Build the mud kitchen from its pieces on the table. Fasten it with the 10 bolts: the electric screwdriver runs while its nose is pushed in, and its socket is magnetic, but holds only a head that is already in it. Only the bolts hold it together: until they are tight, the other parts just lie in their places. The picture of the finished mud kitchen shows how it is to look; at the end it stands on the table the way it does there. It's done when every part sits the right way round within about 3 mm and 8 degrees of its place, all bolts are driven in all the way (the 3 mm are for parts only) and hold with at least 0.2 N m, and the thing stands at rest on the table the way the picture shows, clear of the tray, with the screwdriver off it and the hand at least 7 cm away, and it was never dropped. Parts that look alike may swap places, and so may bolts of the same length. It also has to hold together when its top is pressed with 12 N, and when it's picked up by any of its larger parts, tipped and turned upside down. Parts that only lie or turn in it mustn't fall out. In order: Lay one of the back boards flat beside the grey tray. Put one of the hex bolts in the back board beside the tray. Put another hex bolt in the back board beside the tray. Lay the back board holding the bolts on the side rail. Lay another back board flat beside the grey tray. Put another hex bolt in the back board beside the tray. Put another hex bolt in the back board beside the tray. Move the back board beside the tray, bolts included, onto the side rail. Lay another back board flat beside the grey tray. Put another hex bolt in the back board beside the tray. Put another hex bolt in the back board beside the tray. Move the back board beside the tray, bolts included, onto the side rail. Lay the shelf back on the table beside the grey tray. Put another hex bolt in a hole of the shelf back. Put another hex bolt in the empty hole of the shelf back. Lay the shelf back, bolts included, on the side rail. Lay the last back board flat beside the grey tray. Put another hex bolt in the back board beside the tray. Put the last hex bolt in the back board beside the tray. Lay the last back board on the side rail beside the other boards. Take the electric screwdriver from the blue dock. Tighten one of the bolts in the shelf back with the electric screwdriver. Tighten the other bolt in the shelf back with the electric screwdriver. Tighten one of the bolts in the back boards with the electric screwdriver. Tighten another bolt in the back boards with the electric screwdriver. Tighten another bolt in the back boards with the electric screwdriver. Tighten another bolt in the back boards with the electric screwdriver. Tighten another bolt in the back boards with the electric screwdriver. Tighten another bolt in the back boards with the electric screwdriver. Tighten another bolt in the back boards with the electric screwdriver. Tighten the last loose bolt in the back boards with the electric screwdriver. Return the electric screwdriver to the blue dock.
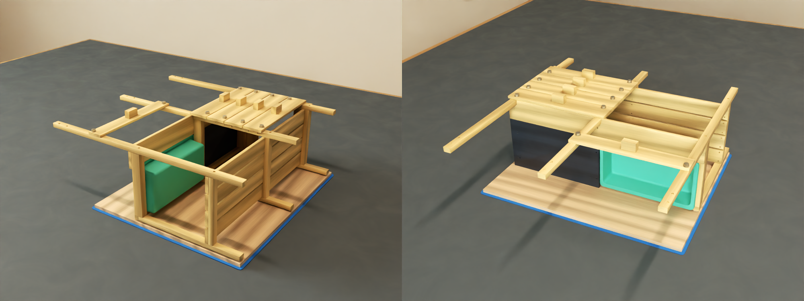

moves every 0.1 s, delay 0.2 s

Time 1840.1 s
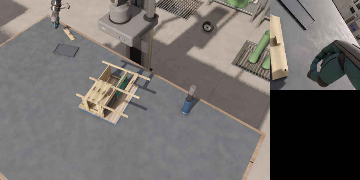C553 R361775591499600499471499404000t515535590i516545591m506537556e429681619

R499514498499506496500
R500510499
R500507499
R500505500
